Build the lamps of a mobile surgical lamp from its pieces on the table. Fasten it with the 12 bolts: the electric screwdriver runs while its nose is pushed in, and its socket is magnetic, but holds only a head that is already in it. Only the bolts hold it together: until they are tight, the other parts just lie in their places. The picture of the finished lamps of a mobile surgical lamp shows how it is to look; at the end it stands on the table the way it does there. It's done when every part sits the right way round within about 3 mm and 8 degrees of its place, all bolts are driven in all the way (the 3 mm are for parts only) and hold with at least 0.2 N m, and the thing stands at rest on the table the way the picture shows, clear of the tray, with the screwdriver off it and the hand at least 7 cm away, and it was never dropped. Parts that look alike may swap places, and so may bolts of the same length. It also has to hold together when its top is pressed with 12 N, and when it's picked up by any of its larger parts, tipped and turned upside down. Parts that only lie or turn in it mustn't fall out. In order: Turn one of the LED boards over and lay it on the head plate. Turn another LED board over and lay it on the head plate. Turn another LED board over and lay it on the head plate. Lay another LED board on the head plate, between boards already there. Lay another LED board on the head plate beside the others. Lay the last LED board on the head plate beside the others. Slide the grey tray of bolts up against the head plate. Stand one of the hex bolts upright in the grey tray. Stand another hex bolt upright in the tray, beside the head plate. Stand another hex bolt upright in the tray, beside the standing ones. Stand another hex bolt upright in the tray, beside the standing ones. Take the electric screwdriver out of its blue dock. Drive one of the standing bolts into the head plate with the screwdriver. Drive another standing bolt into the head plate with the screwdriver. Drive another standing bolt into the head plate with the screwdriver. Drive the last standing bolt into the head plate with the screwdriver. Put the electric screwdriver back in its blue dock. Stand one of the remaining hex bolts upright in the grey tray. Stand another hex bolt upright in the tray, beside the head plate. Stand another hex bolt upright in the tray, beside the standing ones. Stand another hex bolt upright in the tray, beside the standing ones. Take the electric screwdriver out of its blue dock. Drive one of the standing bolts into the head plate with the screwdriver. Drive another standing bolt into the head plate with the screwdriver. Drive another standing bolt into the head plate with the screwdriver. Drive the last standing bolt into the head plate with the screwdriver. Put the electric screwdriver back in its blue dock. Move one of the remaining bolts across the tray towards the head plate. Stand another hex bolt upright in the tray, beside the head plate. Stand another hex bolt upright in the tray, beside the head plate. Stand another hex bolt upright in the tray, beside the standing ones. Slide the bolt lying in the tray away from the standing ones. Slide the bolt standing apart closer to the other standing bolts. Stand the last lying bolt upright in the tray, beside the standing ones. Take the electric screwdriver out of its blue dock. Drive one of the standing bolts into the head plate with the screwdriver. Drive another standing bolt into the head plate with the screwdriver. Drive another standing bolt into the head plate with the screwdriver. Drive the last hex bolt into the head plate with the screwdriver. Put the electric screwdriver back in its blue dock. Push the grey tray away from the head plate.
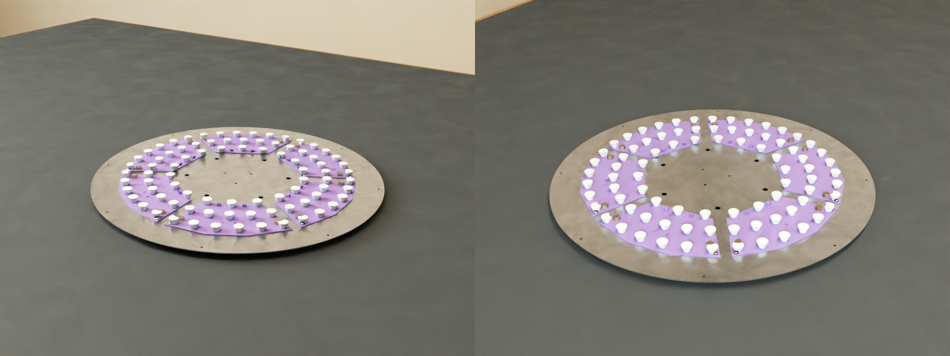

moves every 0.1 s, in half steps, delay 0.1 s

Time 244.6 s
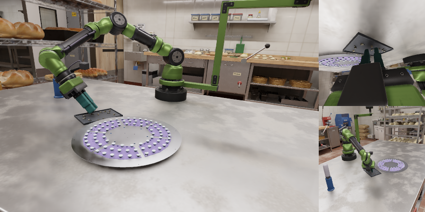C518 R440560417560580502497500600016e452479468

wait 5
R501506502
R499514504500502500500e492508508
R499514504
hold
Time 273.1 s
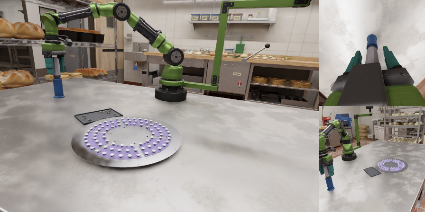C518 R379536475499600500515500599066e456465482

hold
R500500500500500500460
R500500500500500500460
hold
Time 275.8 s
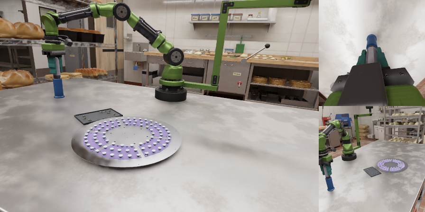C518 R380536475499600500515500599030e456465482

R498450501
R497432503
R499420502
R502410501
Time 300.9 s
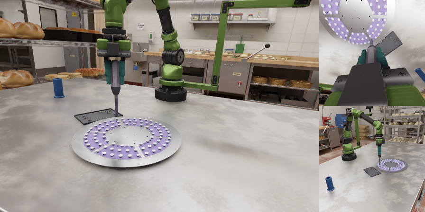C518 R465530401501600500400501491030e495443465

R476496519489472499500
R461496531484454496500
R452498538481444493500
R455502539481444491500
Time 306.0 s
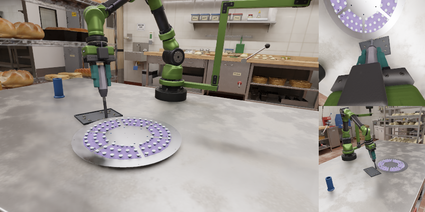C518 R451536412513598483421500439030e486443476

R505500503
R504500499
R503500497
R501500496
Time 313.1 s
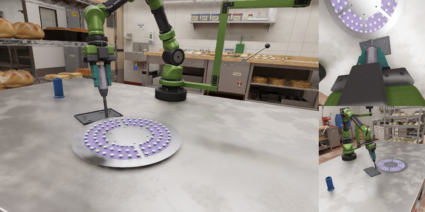C518 R451535412513598484421500439030e486443476

R496504501
R501504504501500502500
R503502503
R503500503
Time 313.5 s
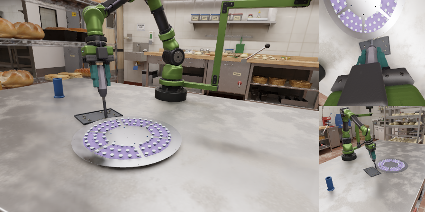C518 R451535412513598483421500439030e486443476

R504500501
hold
R503500497
R501500496
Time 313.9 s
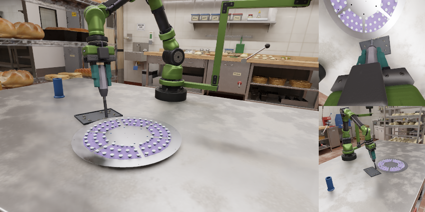C518 R451535412512598484421500439030e487443476

R498500494
R495502497
hold
R497502503
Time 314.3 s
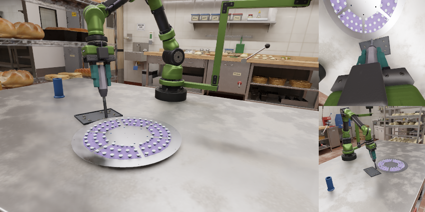C518 R451535412513598484421500439030e486443475

R497500505
R499500504
R501500502
R502500501
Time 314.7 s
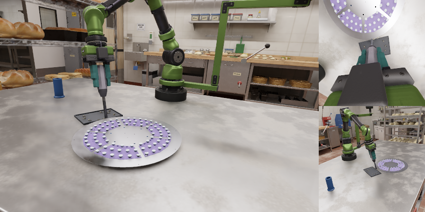C518 R451535412513598483421500439030e486443476

hold
hold
hold
hold
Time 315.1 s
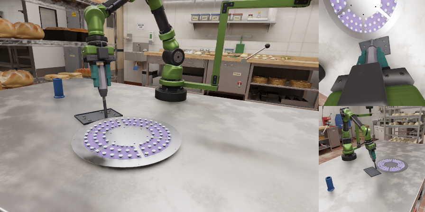C518 R451535412513598483421500439030e486443476

hold
R500500500
hold
hold
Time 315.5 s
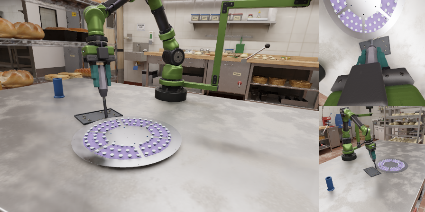C518 R451535412513598483421500439030e486443476

hold
R500502500
R500506500
R502512499
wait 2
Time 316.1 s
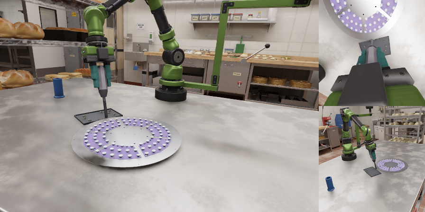C518 R451536412513598483421500439030e486443475

R500506500
R500502500
R501488502
R501474504
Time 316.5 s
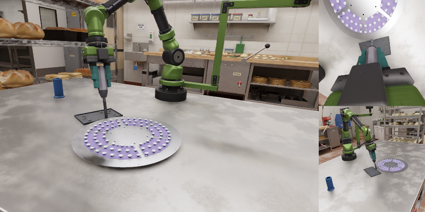C518 R451536412513598484421500439030e486443475

R503466497501500502500
R506468492
R507480494
R501492498
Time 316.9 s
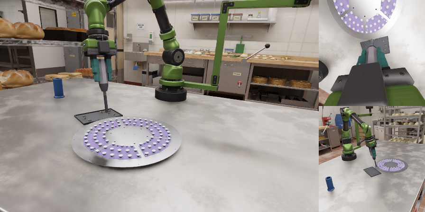C518 R452530411512598484421500439030e489442476

hold
hold
hold
hold
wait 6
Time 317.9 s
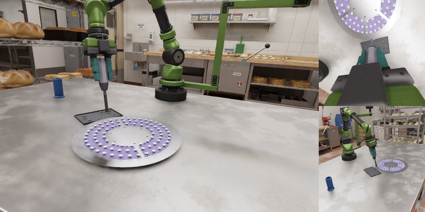C518 R452530411512598484421500439030e489441476

hold
hold
R501498496500498500500
R501496479503490503500
R503494456506478507500
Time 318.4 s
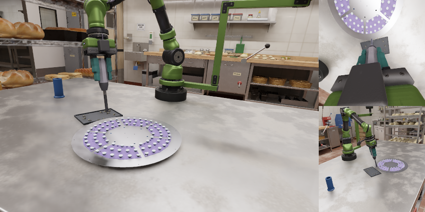C518 R452530410512598485422500438030e489442476

R504494429511464510500
R504494406512452513500
R504496400510448516500
R504498406509454516500
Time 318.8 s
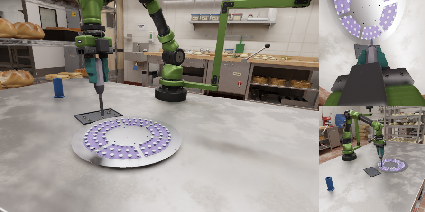C518 R453529394507600496443500418030e484448465

R501508434506468513500
R499516465502482506500
R497512488499492502500
hold
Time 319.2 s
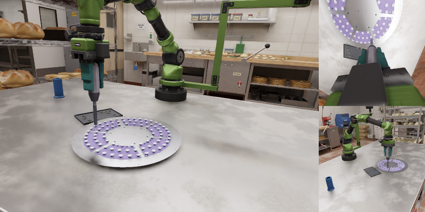C518 R453531382500600500462500408030e483457452

hold
hold
hold
hold
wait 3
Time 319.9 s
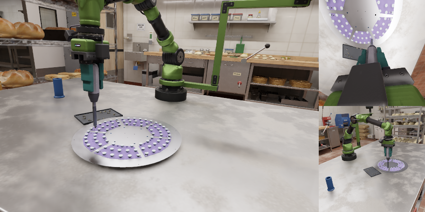C518 R453531382499600500462500407030e483457452

hold
R499502502
R495504505
R495506503
R497508503
R499508502
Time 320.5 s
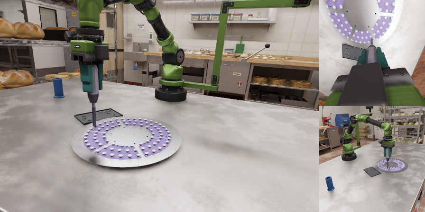C518 R452532382499600500462500407030e482457452

R498506501
R500504500
R500502500
R500500500
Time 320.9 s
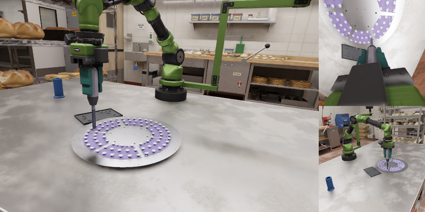C518 R452534383499600500462500407030e482458452

R500502500
R498504501
R498506501
R500498500
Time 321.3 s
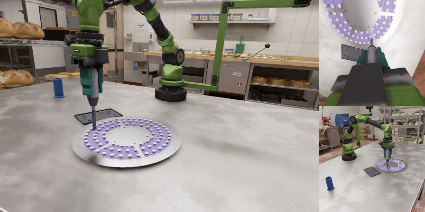C518 R452534383500600500462499407030e482458452

hold
hold
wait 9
R499500502
R499500504
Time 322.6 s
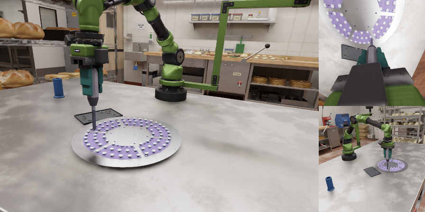C518 R452534383500600500462500407030e482458452

R497502503
hold
R498502499
R499502498
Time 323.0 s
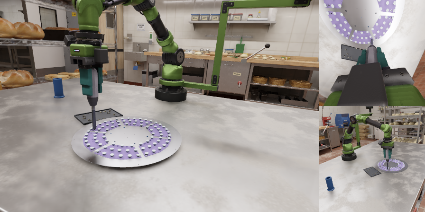C518 R452534383500600499462499407030e481458453

R501502498
R504502499
hold
R503502503
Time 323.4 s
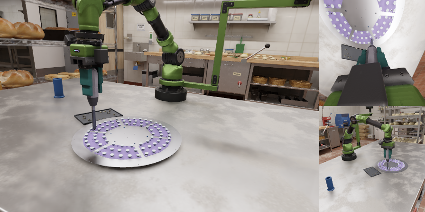C518 R452534382499600500462500407030e482458452

R499502504
hold
R498502501
hold
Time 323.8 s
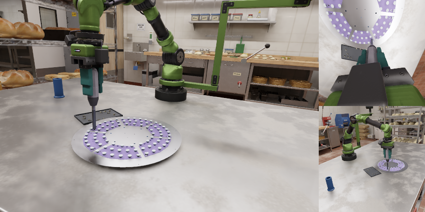C518 R452534383500600499462499407030e482457453

R500506500
R500508500
R500510500
R500510500
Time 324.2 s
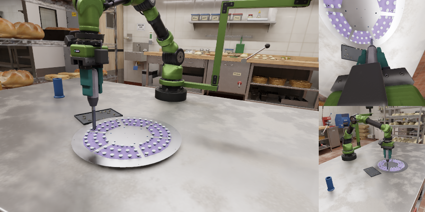C518 R452535383500600499462499407030e482458452

hold
R498508501
hold
R501508502
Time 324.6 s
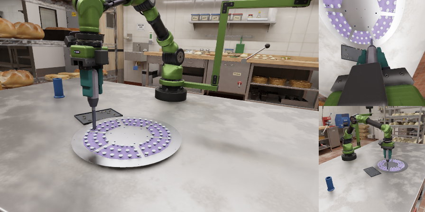C518 R452535383500600500462499407030e482458452

hold
R500508500
R498508501
hold
